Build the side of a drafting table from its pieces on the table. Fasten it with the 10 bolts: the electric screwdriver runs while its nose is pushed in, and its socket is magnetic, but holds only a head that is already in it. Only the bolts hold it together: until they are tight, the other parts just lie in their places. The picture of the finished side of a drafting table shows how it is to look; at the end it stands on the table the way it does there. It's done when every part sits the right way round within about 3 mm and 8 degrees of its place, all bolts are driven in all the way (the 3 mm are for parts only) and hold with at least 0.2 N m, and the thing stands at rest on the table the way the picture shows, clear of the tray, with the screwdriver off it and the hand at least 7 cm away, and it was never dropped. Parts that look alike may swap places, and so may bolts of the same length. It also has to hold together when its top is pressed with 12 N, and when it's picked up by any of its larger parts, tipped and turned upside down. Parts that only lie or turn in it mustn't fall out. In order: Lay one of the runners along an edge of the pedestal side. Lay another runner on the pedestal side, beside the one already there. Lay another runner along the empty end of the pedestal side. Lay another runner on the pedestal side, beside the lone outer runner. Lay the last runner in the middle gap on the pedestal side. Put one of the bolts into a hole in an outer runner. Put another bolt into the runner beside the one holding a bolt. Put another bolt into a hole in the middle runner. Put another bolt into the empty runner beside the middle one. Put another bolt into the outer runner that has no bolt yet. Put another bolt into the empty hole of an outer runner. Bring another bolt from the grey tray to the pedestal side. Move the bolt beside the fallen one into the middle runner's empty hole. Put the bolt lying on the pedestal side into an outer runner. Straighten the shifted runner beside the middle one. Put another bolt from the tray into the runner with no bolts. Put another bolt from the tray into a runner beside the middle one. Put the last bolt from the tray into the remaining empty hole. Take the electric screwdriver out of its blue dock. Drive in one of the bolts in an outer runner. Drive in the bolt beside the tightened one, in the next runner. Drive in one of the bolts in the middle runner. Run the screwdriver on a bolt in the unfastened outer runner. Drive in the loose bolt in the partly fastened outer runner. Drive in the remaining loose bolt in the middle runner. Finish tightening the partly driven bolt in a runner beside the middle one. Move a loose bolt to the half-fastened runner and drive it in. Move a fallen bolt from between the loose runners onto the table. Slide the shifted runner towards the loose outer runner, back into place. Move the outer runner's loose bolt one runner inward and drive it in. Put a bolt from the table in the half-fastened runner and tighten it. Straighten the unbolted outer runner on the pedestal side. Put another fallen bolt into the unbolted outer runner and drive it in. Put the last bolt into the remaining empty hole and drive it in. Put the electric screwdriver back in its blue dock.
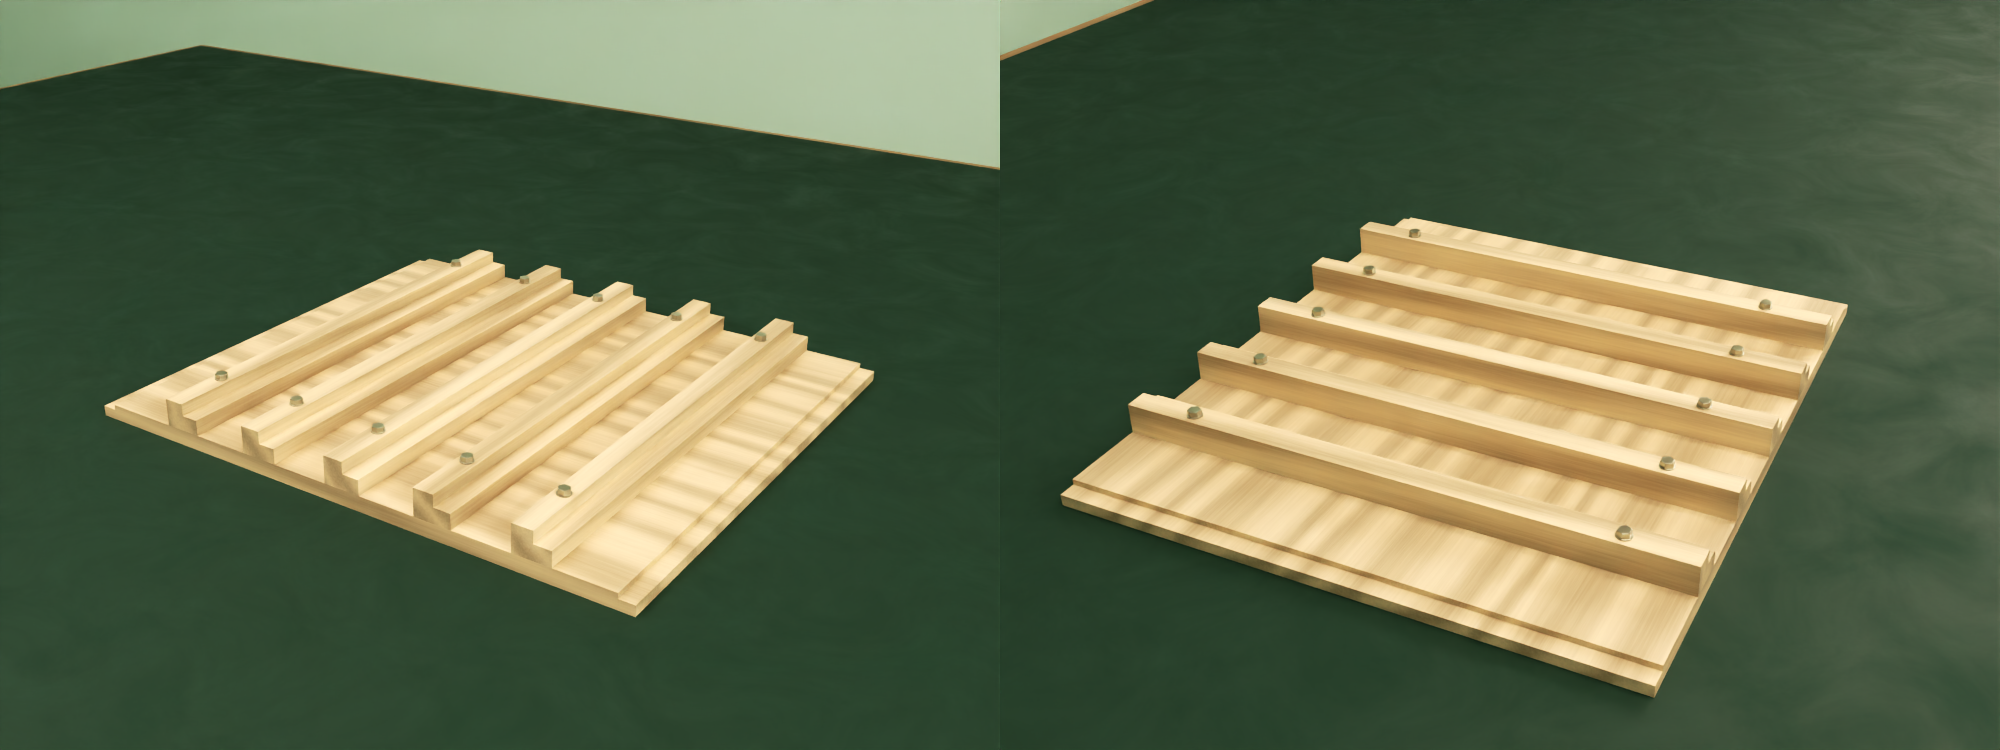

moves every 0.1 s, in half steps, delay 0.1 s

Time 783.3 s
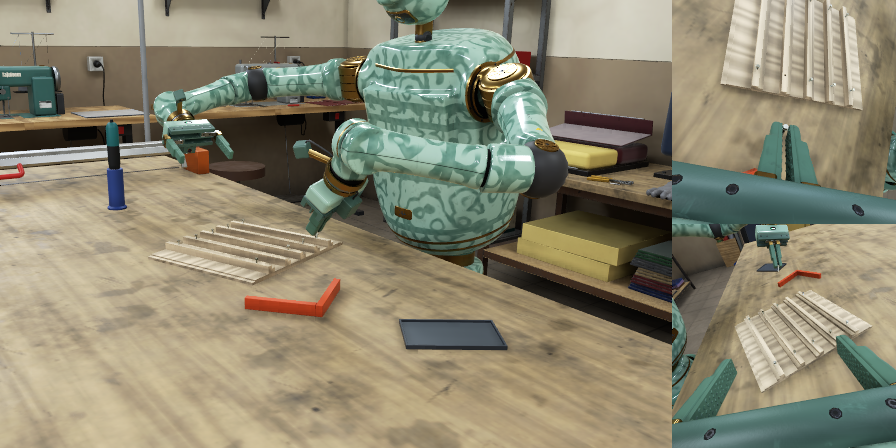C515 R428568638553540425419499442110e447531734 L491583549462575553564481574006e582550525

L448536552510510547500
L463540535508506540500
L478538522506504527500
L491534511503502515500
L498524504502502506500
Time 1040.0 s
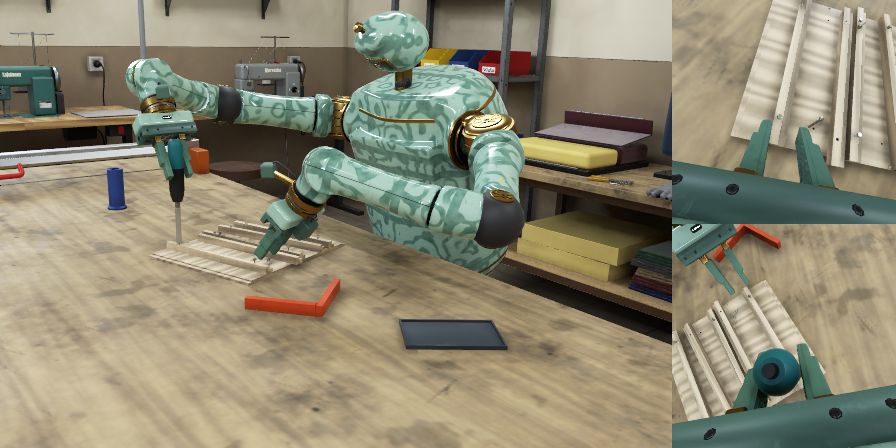C515 R425567579534582454419501441030e433540671 L470596555448579532555503583028e565568519

L497494499
hold
hold
hold
hold
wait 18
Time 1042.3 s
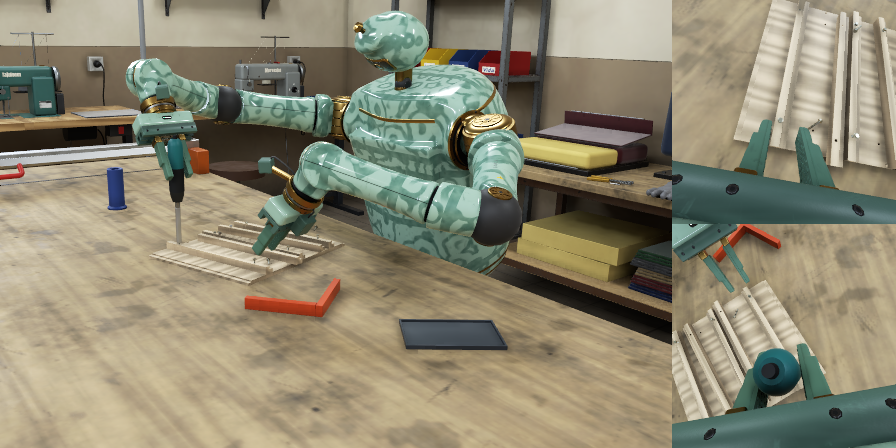C515 R425568579534582454419501441030e433540671 L470594555448579533557503582028e565567519

hold
hold
hold
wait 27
L493500504503508501500
L485500510504516499491
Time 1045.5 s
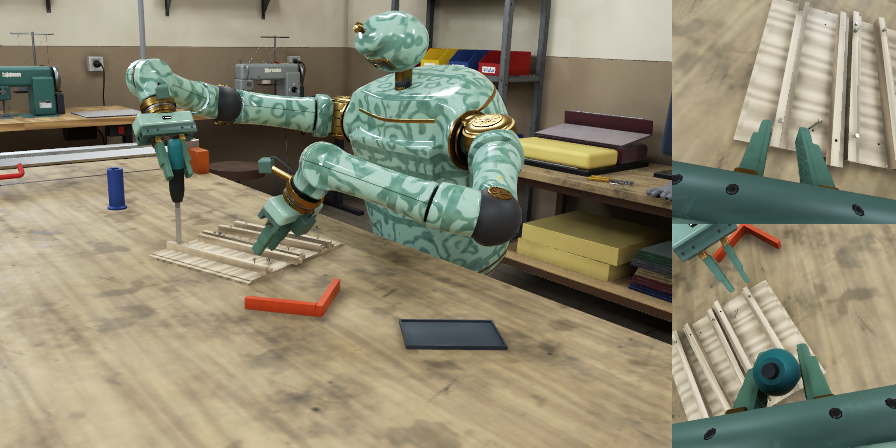C515 R425568579534582454419501441030e433540671 L470595555448579533557503582028e565567519

L470500520507532500500
L456498532510548501488
L446498538517556503500
L443496541519558507495
L443496541523558513500
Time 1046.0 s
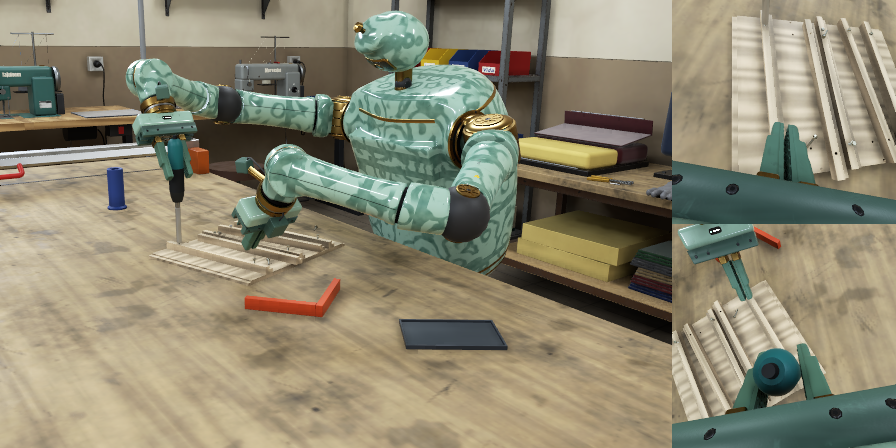C515 R425568579534582454419501441030e433540671 L460595561462575555580497559004e550567523

L442496539526558517500
L447500533526548517500
L456506527523538516500
L472516516515524512500
L486524507507512507500
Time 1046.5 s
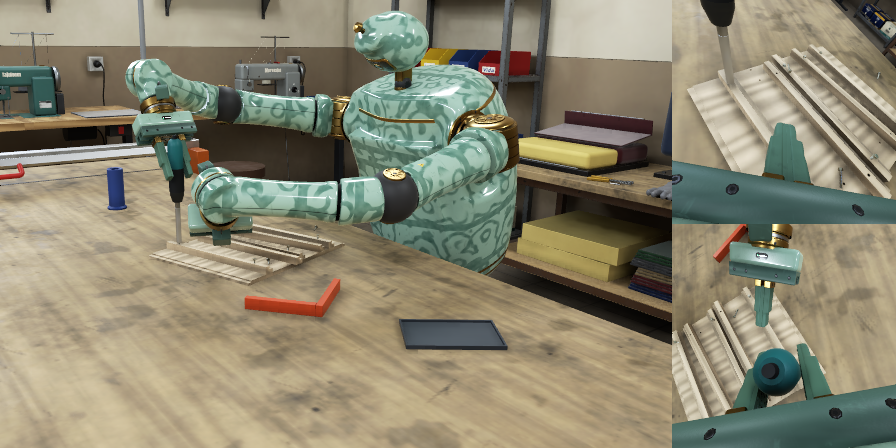C515 R425568579534582454419501441030e433540671 L446595570487556582599500516000e523563540

L494526499
L499522498
L499516498
L499512498
L500510500
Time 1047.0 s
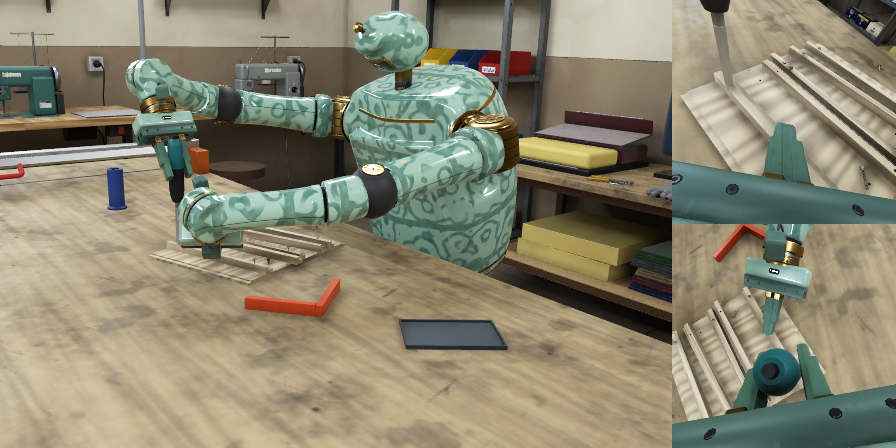C515 R425568579534582454419501441030e433540671 L444600571490552585599502510000e517564547

L500514500
L499516498
hold
L499518498
hold
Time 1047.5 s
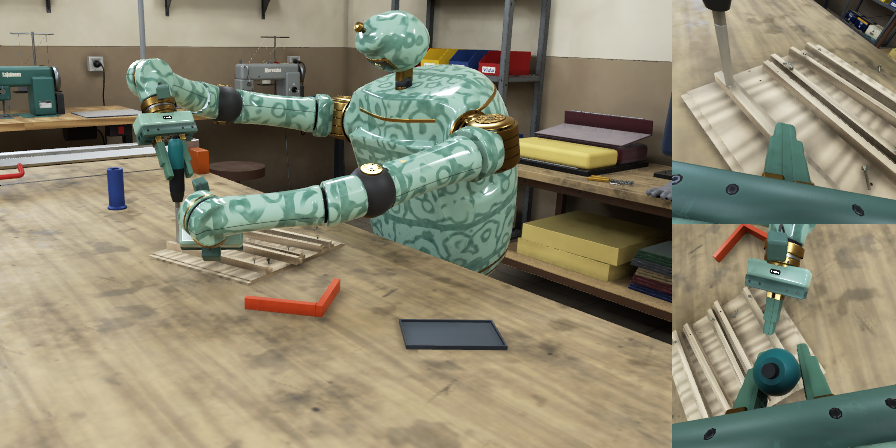C515 R426568580534582454419500441030e433540671 L444600572490551585599503510000e517564548

hold
hold
hold
hold
R500506500
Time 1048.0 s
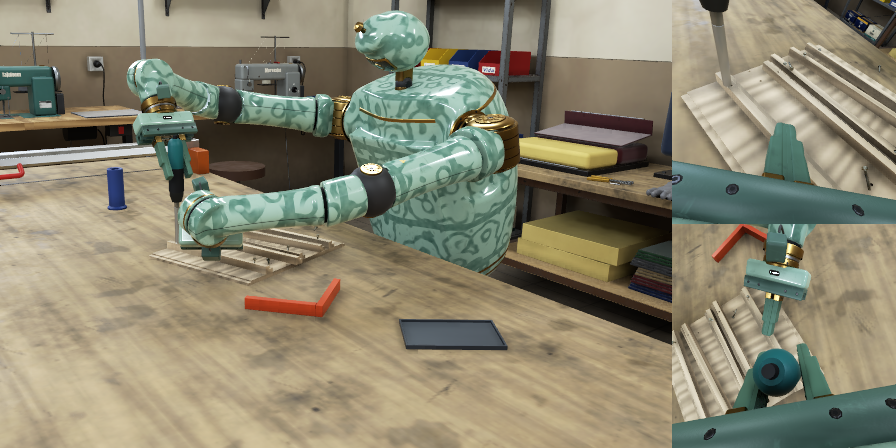C515 R425567579533582453419499441029e433540671 L444600572490551585599503510000e517564548

hold
hold
hold
hold
R499504498
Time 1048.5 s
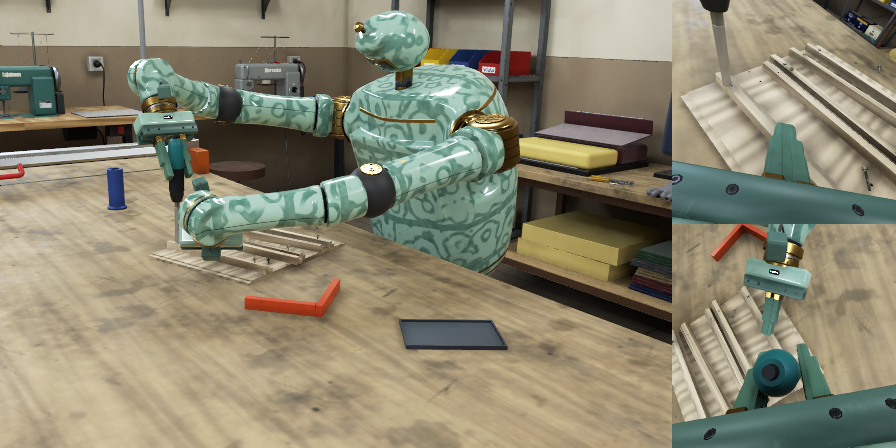C515 R425567579532582453419498441030e433540671 L444600572490551586599503510000e517564548

hold
hold
hold
L499520496
hold
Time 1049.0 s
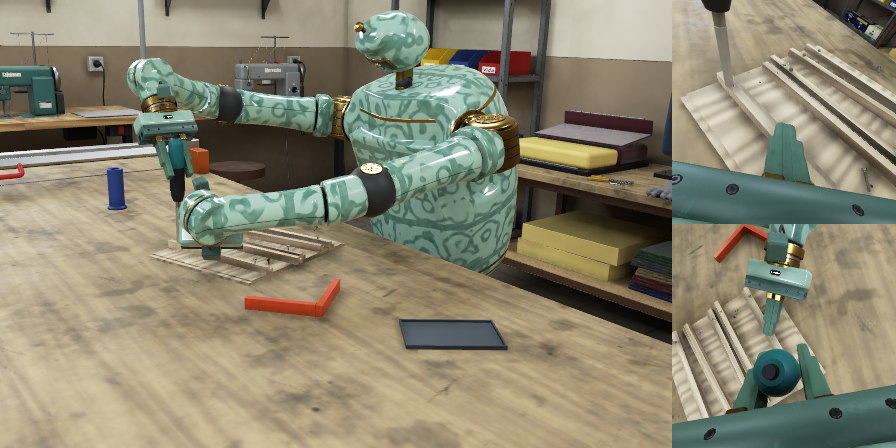C515 R426567580533582454419500441030e433540671 L444600572490551586599503510000e517564548

hold
hold
hold
hold
hold
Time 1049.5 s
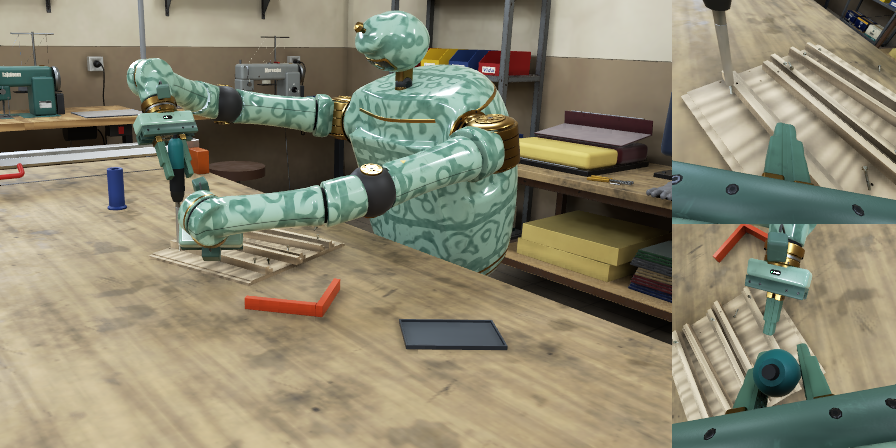C515 R426567579533582454419500441030e433540671 L444600572490551585599503510000e517564548

hold
hold
hold
hold
hold
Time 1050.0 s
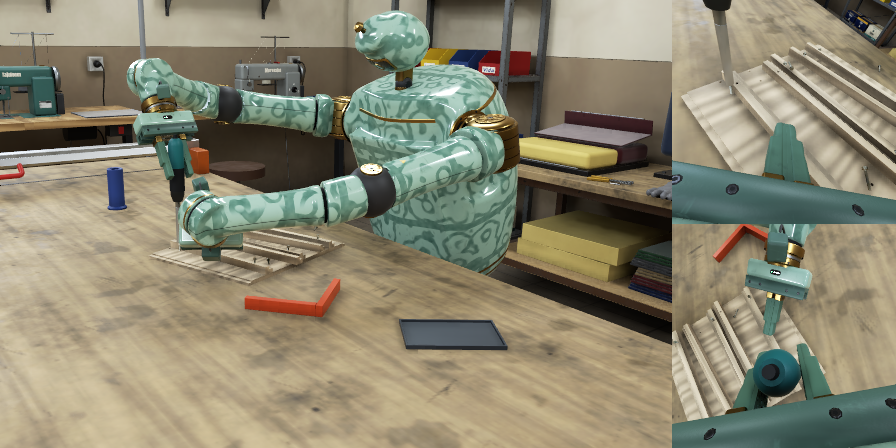C515 R426567579533582454419500441030e433540671 L444600572490551585599503510000e517564548

hold
hold
hold
hold
hold
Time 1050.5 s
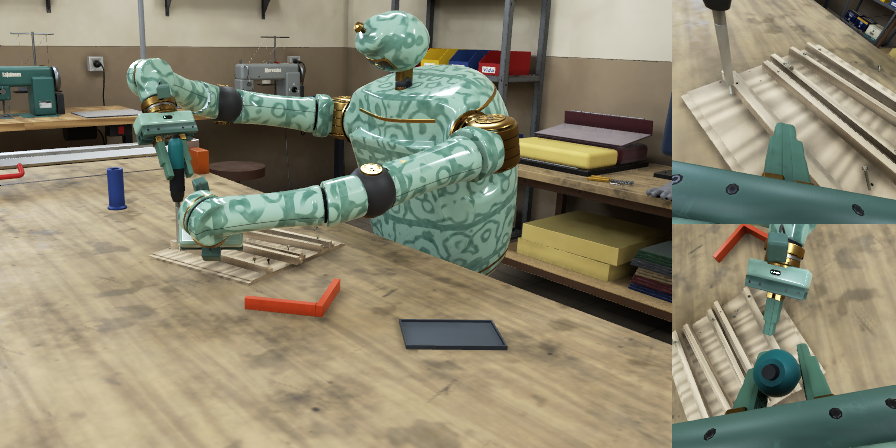C515 R426567579533582454419500441030e433540671 L444600572490551585599503510000e517564548

hold
hold
hold
hold
hold
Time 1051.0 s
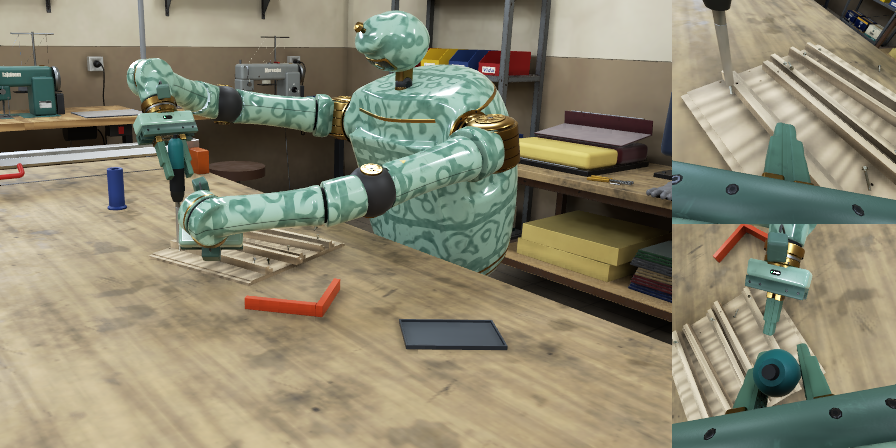C515 R426567579533582454419500441030e433540671 L444600572490551585599503510000e517564548

hold
hold
hold
hold
hold
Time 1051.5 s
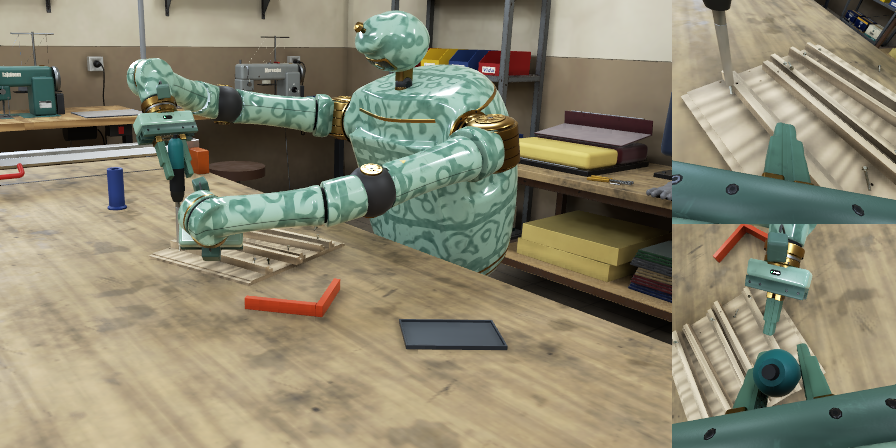C515 R426567579533582454419500441030e433540671 L444600572490551585599503510000e517564548

hold
hold
hold
hold
hold
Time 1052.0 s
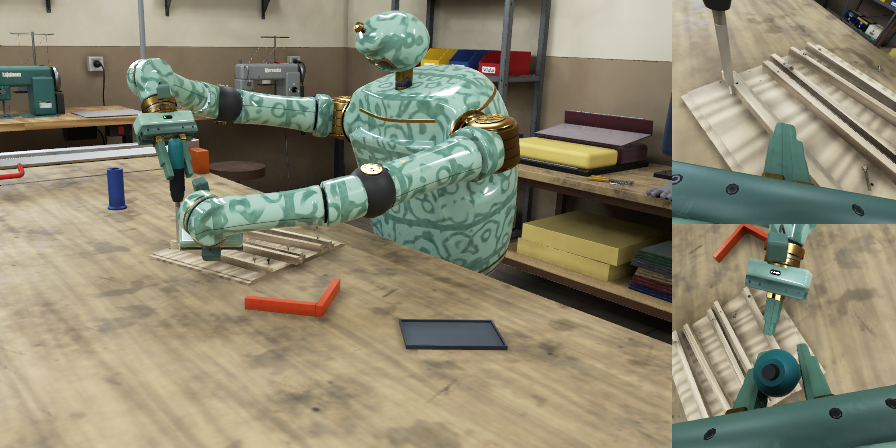C515 R426567579533582454419500441030e433540671 L444600572490551585599503510000e517564548

hold
hold
hold
hold
hold
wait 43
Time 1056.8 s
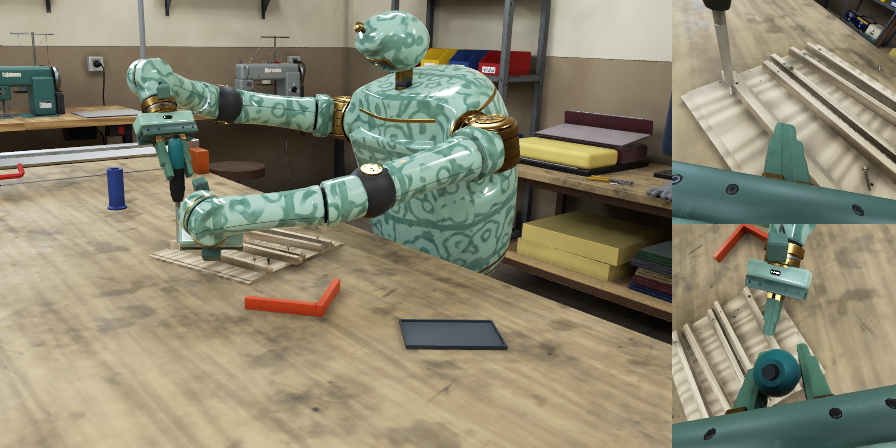C515 R426567579533582454419500441030e433540671 L444600572490551585599503510000e517564548

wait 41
R497504499
R496500498
R496496498
R497490499
R497480499
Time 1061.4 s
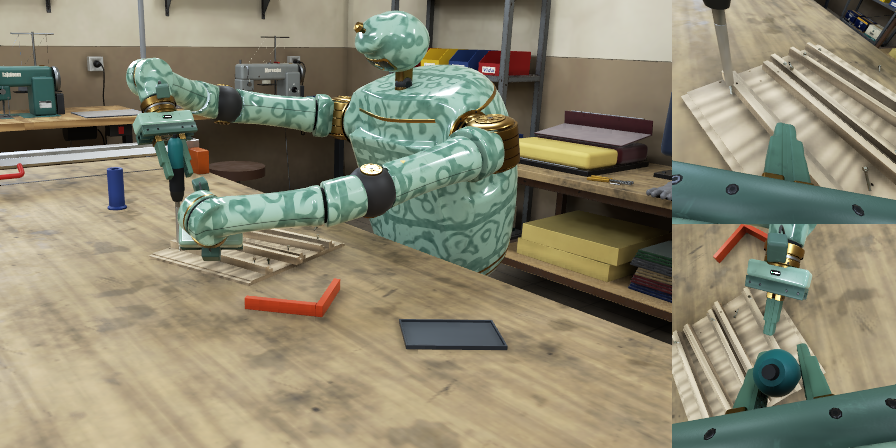C515 R425567579534582454419500442030e433540670 L443600572490551585599503510000e517564548

R500468500
R502470499
R500474500
R498484501
R500492500
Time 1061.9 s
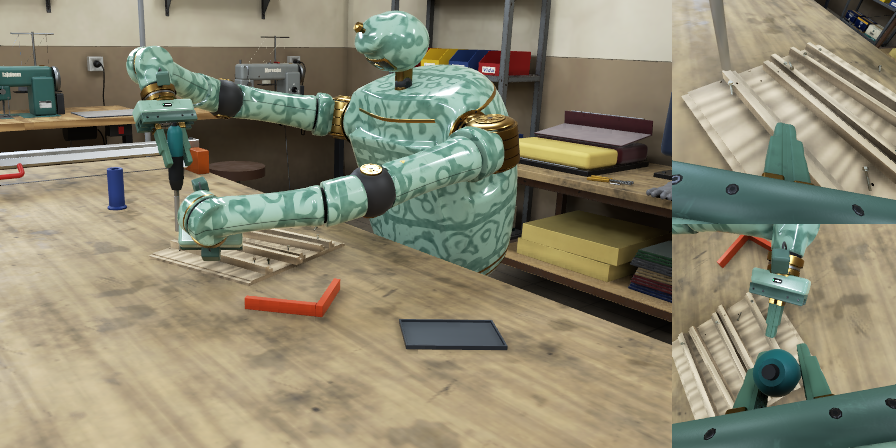C515 R425561579533582453419499441030e434536670 L443600571490551585599503510000e517564548

hold
hold
hold
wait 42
R497496499 L502514499
R497494499 L502510499
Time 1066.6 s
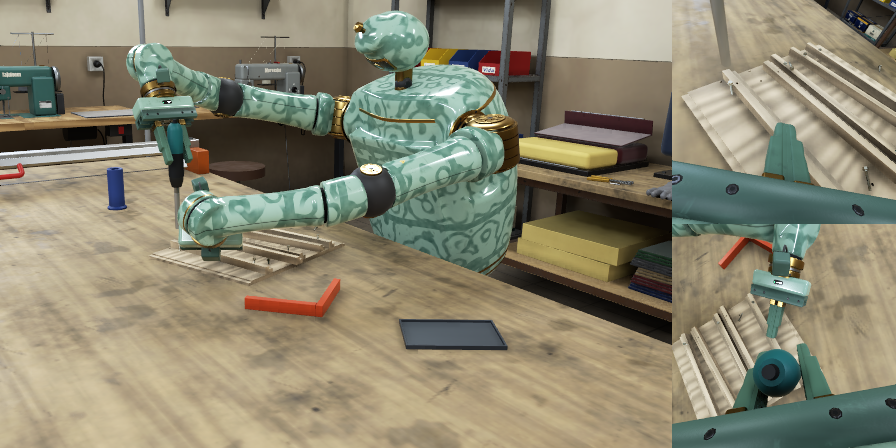C515 R426560580533582453419499441030e434536670 L443600571490551585599503510000e517564548

R500490500 L500504500
R500488500 L500494500
R500486500 L500478500
R504484502 L503462501
R509484503 L503456501
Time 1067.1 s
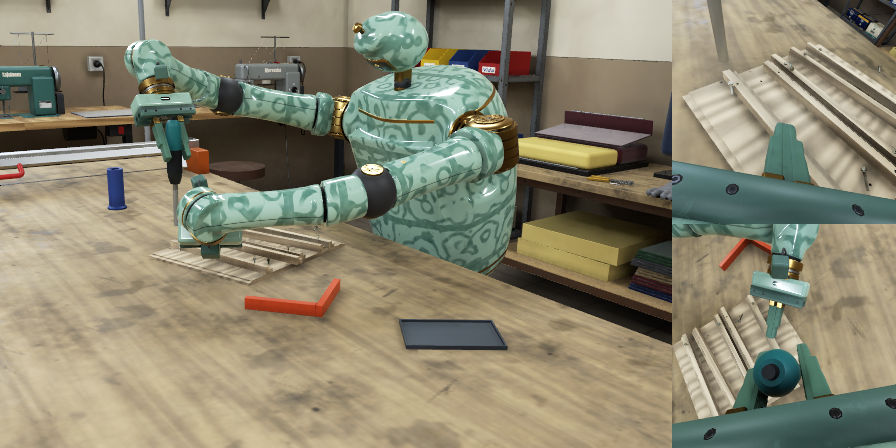C515 R425558579533582454419500442030e434534669 L443599571490552585599502510000e517563547

R517486503 L503460501
R534492508 L501470502
R555494514 L502484499
R577498518499500498500
R591498521 L501498502
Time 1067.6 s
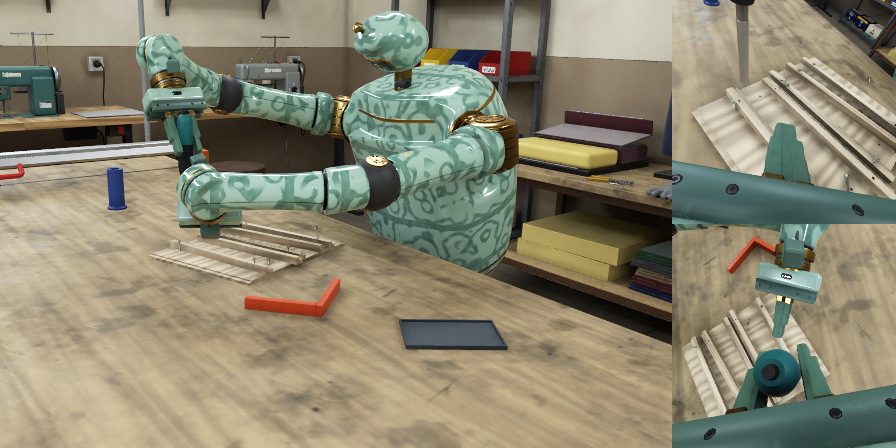C515 R432556581533582453419499442030e433534673 L443590571490553584599502510000e518559545

R596502525 L502498506500502500500
R598502523499498498500 L506496516498504501500
R598500523 L513494534496512501500
R598500523499500498500 L521490556496520501500
R596500525499500498500 L526484579496528501500
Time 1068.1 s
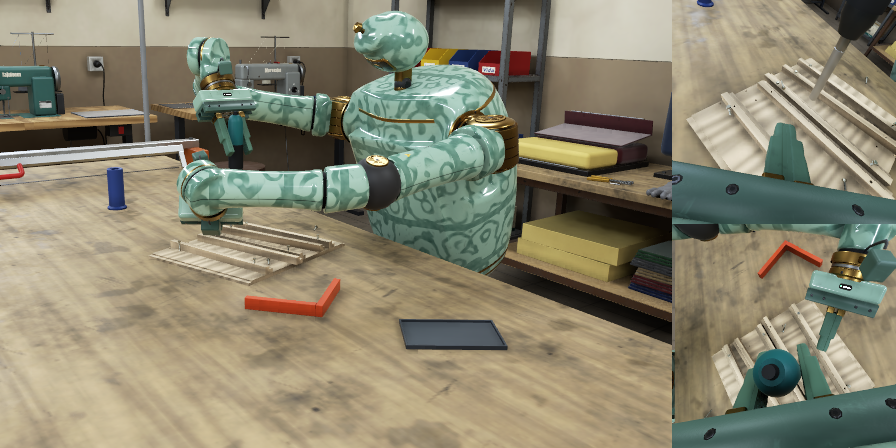C515 R457556586533581452419499442030e431538680 L444589575493554584600503506000e519559545

R598500523 L532480594496534501500
R598498523498500497500 L534478600496536501500
R596500525 L535478602499538498500
R589500522 L535480602502538499500
R579500517499498498500 L534480600503536498500
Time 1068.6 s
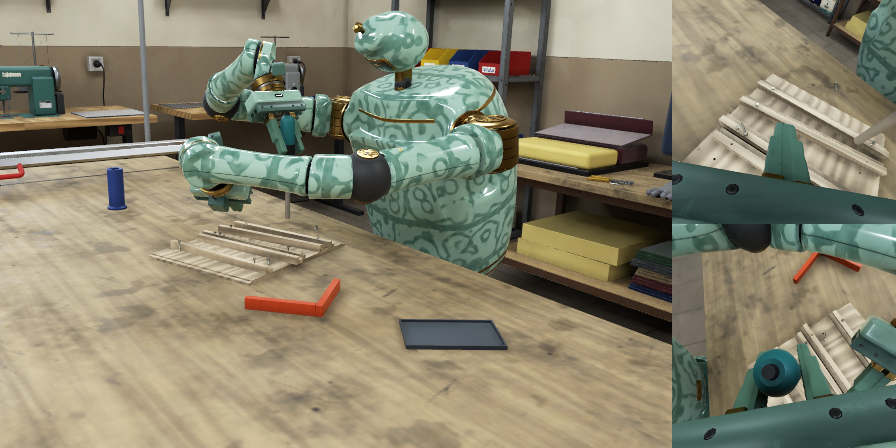C515 R482557592534580451418499442030e431539679 L452585598518557580597503476000e514557550

R558498511 L531480593505534497500
R533498507 L526482581506530498500
R515498504 L517488558504522499500
L512492533502512499500
L507494514502506499500
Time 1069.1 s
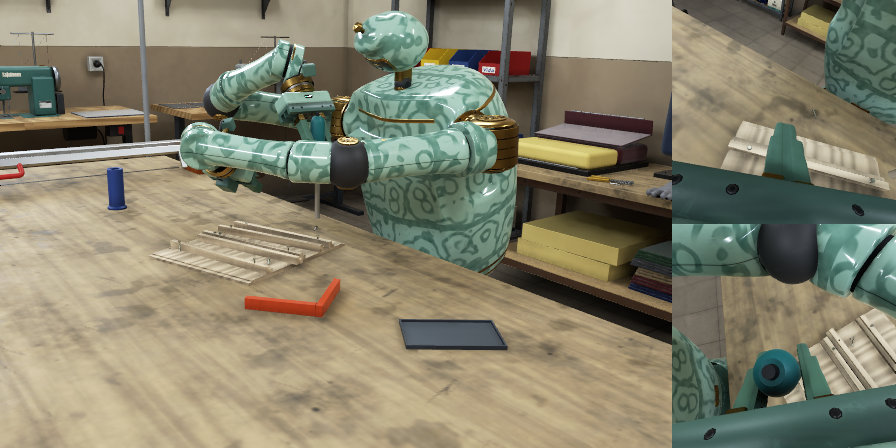C515 R494557595535580451419500442030e432538674 L459581621541553574587503450000e506554564

L503498505
hold
hold
hold
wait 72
R501500502 L501500502500496500500
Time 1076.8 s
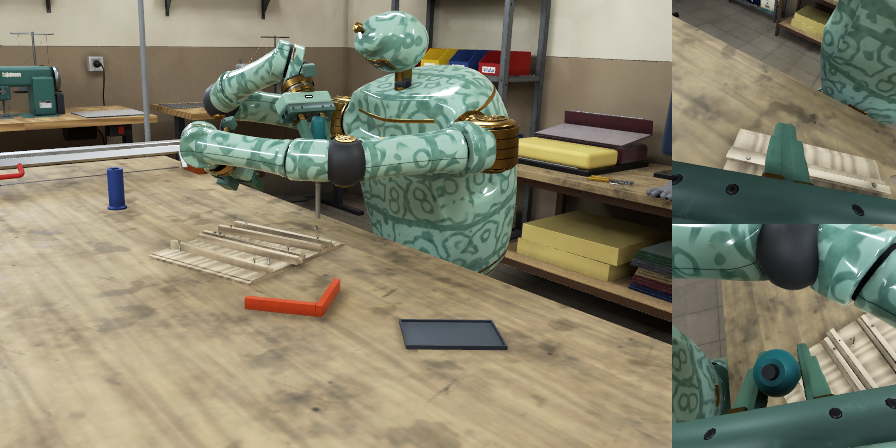C515 R495557595535580451419500442030e432538674 L459580623543553573585503448000e506554566

R502508499 L501506502500490500500
R502518499 L500514500500480500500
R502524499 L498524501500468500500
R502524499 L498530501500458500500e545574438
R502520499 L500530500500452500500
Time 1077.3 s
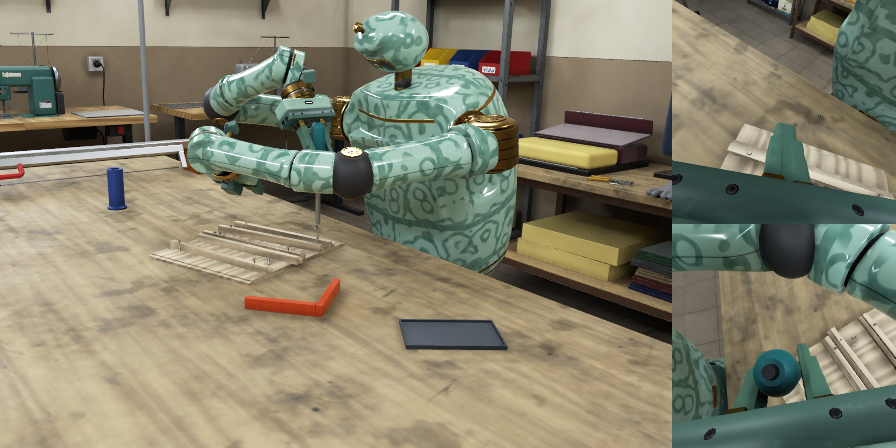C515 R494561594535580451419500442030e432540675 L459583623533553578592502460000e510560559

R501512502 L499532498500452500500
R501506502 L499530498500452500500
L500532500501458502500
L501534497501468502500
R501498502 L501536497500480500500
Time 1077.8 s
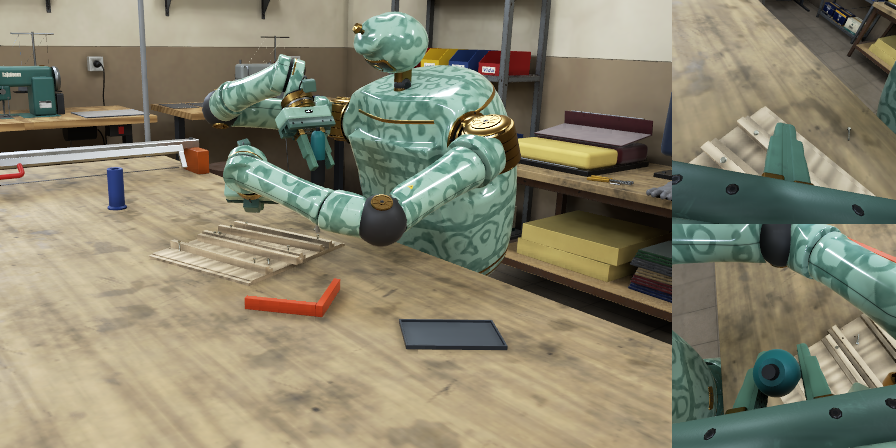C515 R495564594535580451419500442030e432543675 L459592622498553585600503501000e523578546

R501498502 L502532499500490500500
L503528501
L500520500
L500514500
L501510502
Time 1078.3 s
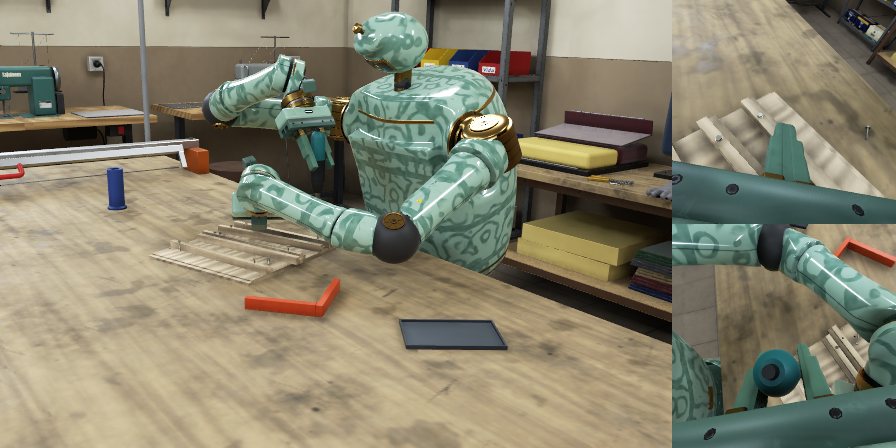C515 R495565594535580451419500442030e432543675 L459600621489553584599503511000e528584545

L501512502499500498500
L500514500
L500516500
hold
hold
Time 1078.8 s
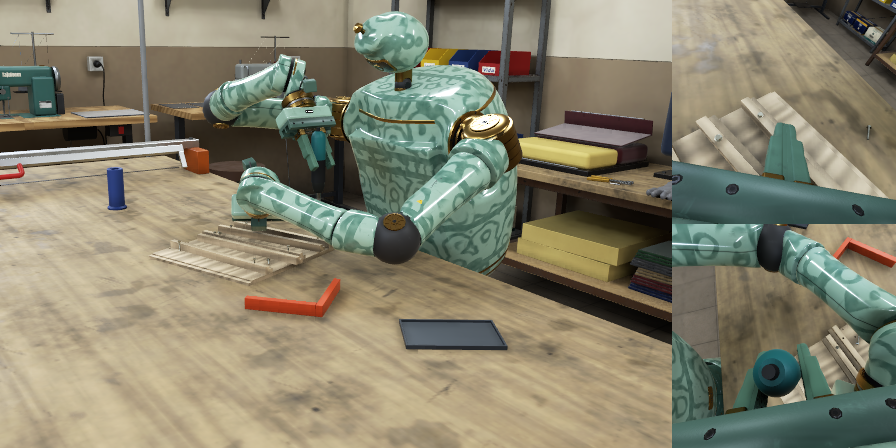C515 R495564594535580451419500442030e432543675 L459600622489552585599503511000e528585545

hold
hold
hold
hold
hold
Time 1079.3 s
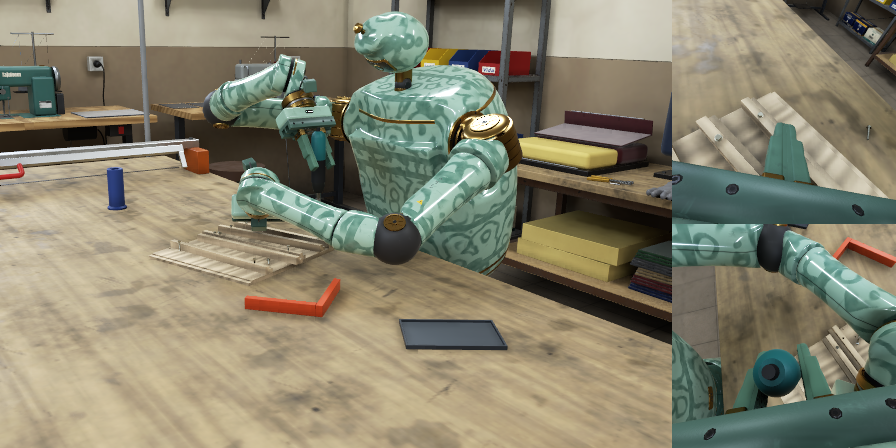C515 R495565594535580451419500442030e432543675 L459600622489551585599503511000e528585545

hold
hold
R500500500
R500502500
R500504500
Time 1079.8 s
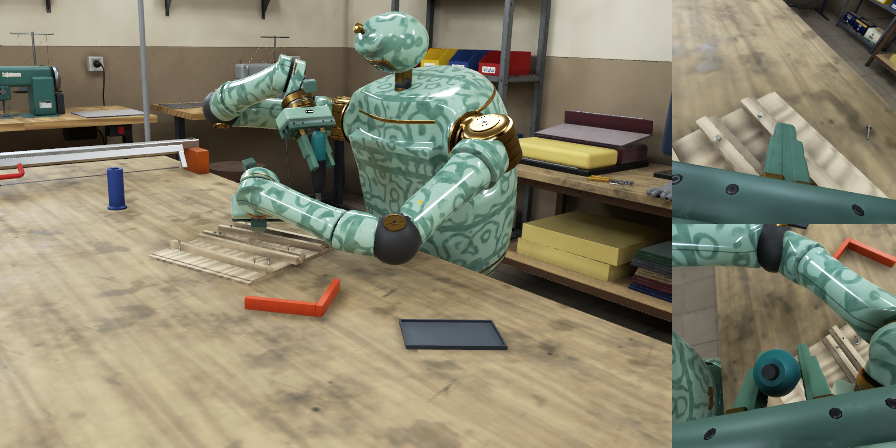C515 R495565594535580451419500442030e432543675 L459600622489551585599503511000e528585545

R498504501
R498504501
R498504501
R500506500
R500506500
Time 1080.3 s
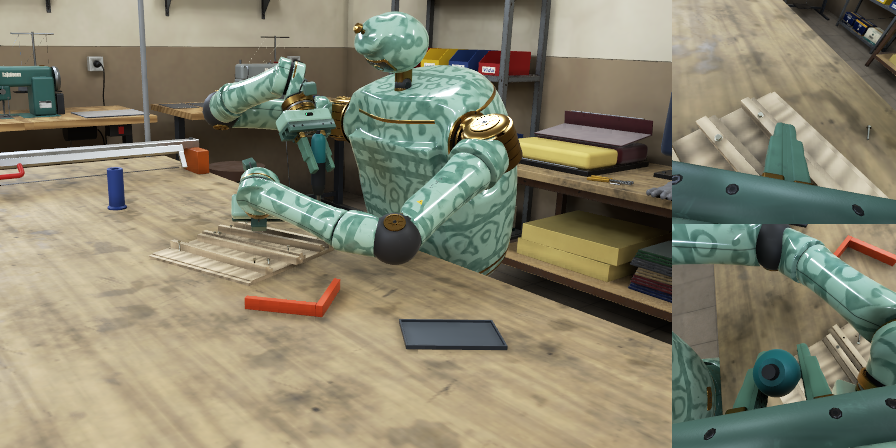C515 R495566594535580451419500442030e431544675 L459600622489551585599503511000e528585545

hold
hold
R500506500
hold
hold
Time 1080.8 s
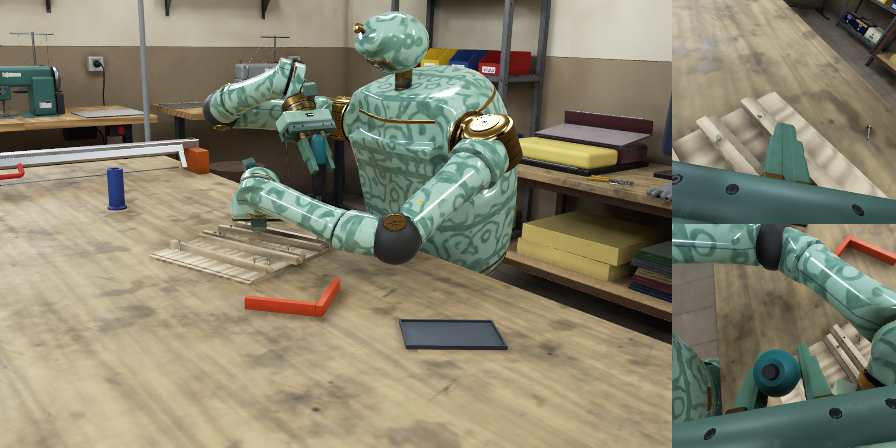C515 R495566594535580451419499442030e431544675 L459600622489551585599503511000e528585545

R500504500500500500500
R500506500
hold
hold
hold
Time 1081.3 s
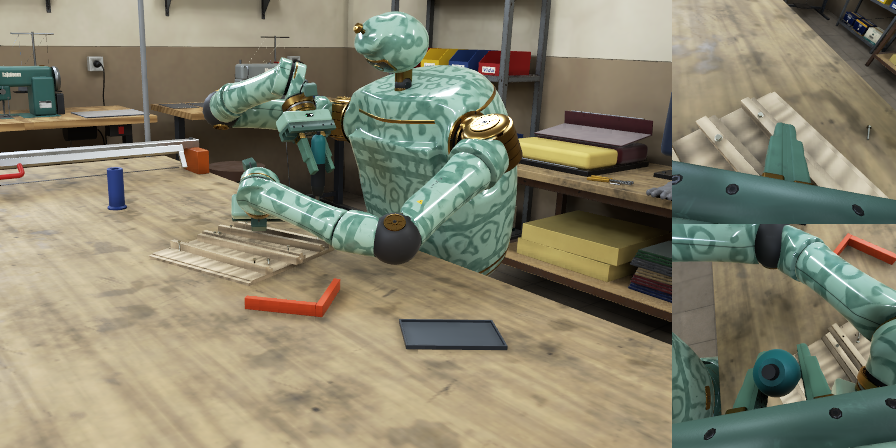C515 R495566595534580451419499442030e431543675 L459600622489551585599503511000e528585545

hold
hold
hold
hold
hold
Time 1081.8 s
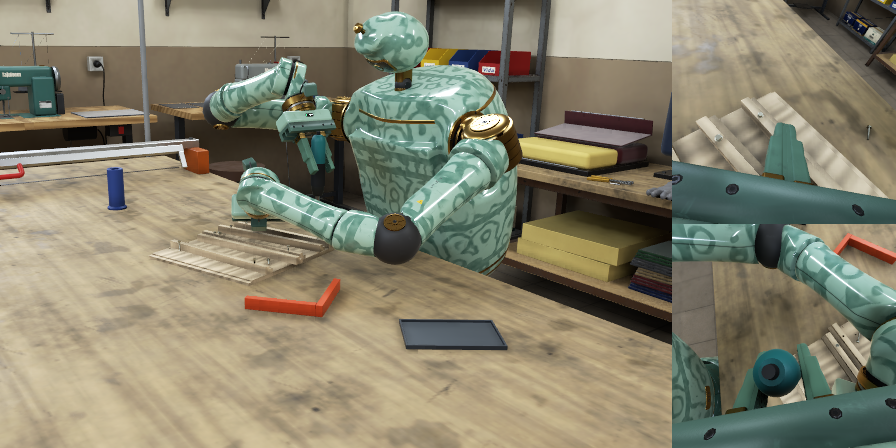C515 R495566595534580451419499442030e431543675 L459600622489551585599503511000e528585545

hold
hold
hold
R499506498
hold
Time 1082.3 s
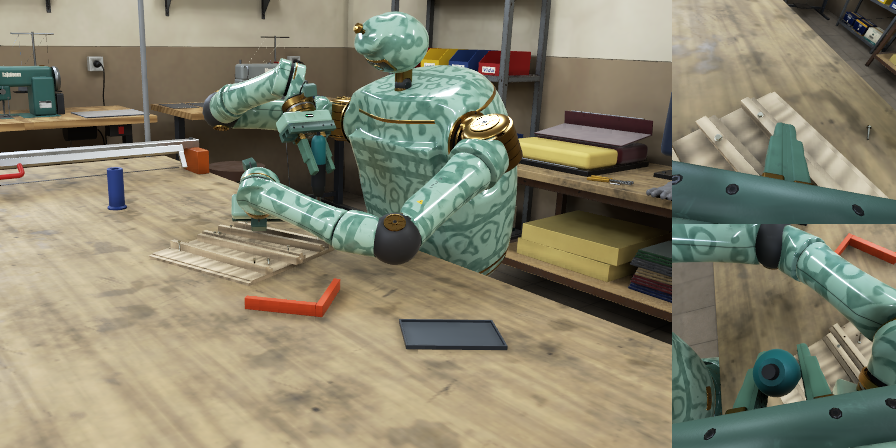C515 R495567595535580451419500442030e431544675 L459600622489551585599503511000e528585545

hold
hold
hold
R499506498
hold
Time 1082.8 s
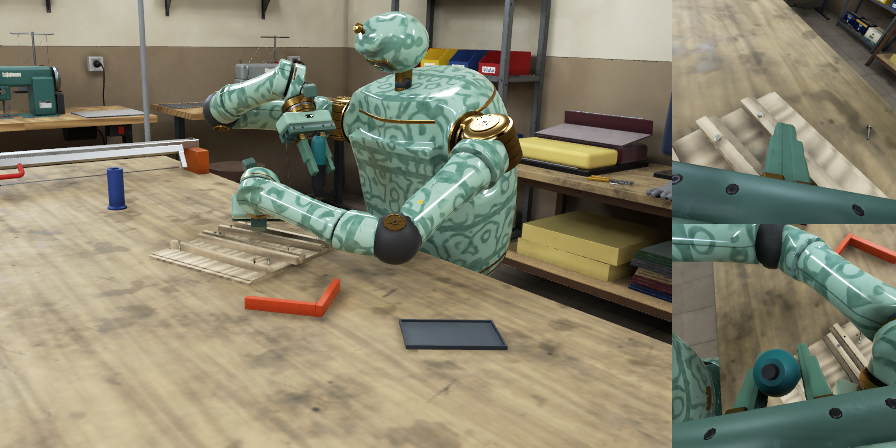C515 R495567594535580451419500442030e431544675 L459600622489551585599503511000e528585545

hold
hold
R499506498
hold
hold
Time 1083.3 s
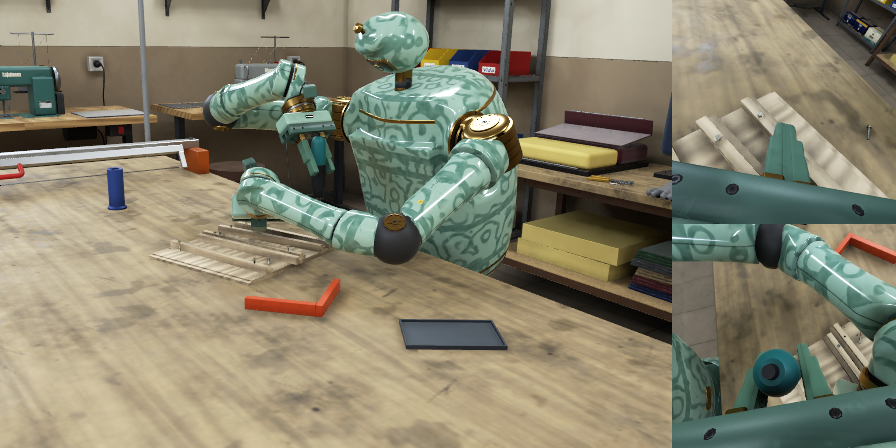C515 R495567594535580451419500442030e431544675 L459600622489551585599503511000e528585545

hold
R499506498
hold
hold
hold
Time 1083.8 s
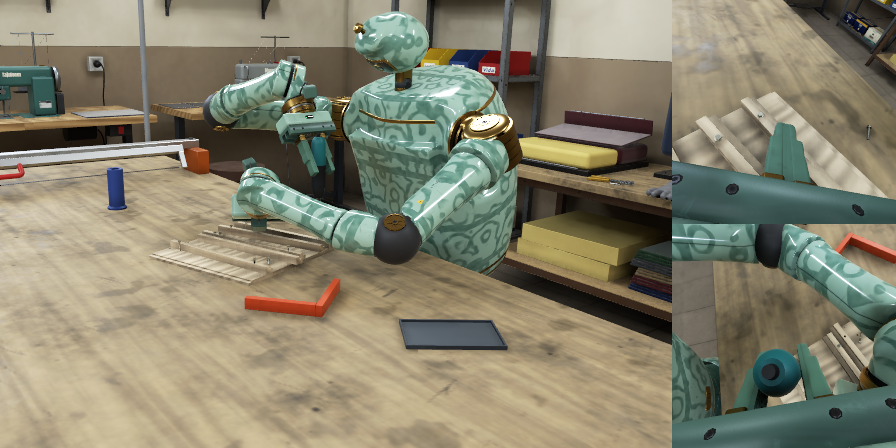C515 R495567594535580451419500442030e431544675 L459600622489551585599503511000e528585545

R499506498
hold
hold
hold
hold
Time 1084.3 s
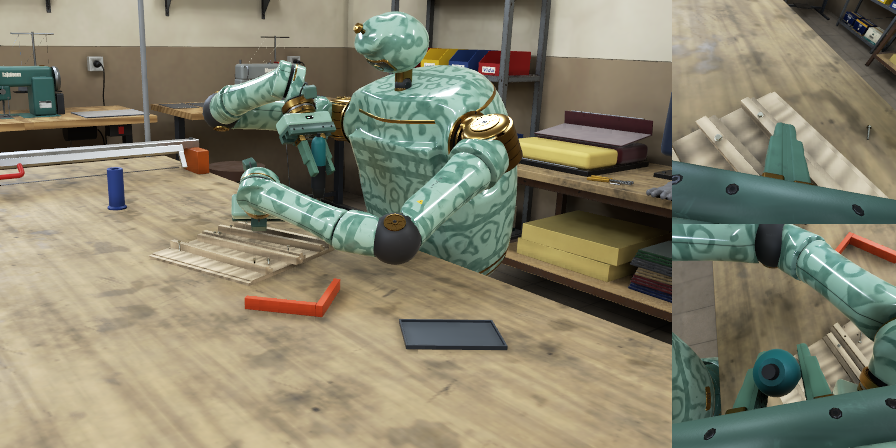C515 R495567594535580451419500442030e431544675 L459600622489551585599503511000e528585545

R499506498
hold
hold
hold
R499506498
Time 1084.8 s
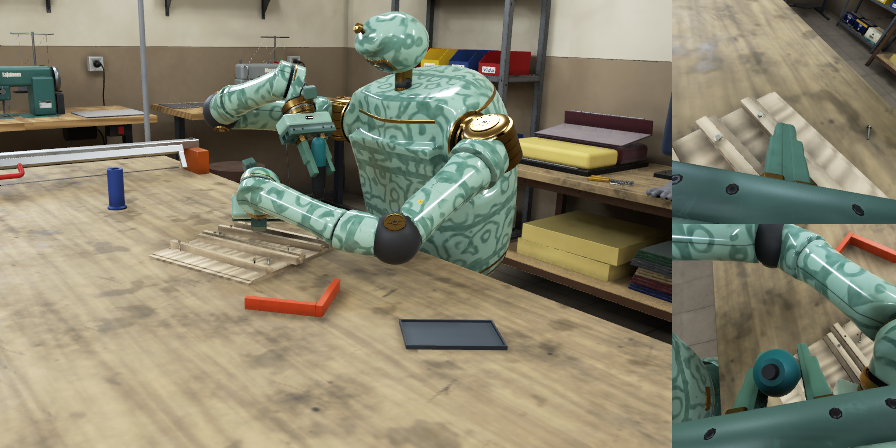C515 R495568594535580451419500442030e431545675 L459600622489551585599503511000e528585545

hold
hold
hold
hold
R499506498
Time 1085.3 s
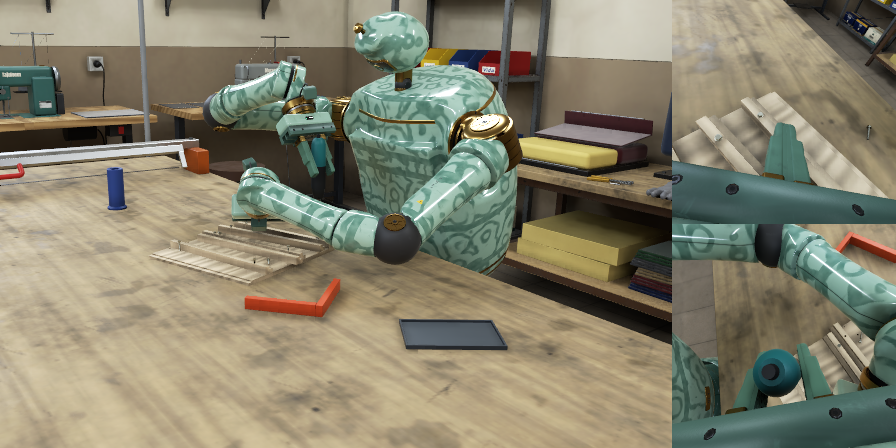C515 R495568594535580451419500442030e431545675 L459600622489551585599503511000e528585545

hold
hold
hold
hold
R499506498
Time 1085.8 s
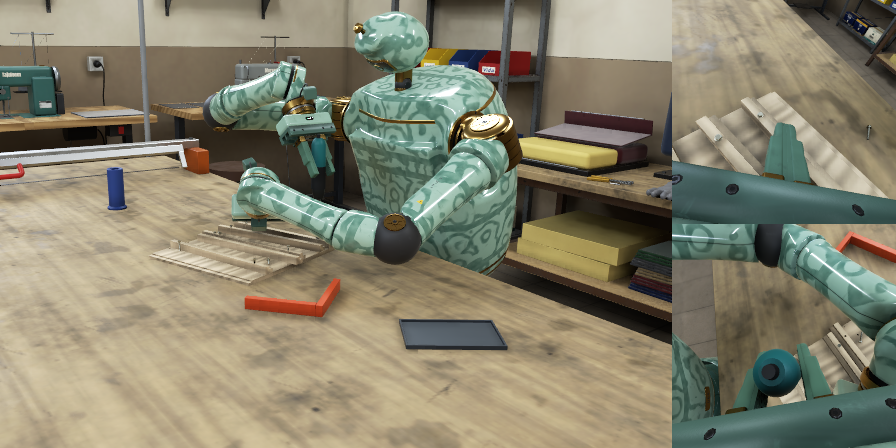C515 R495568594535580451419500441030e431545675 L459600622489551585599503511000e528585545

hold
hold
hold
hold
hold
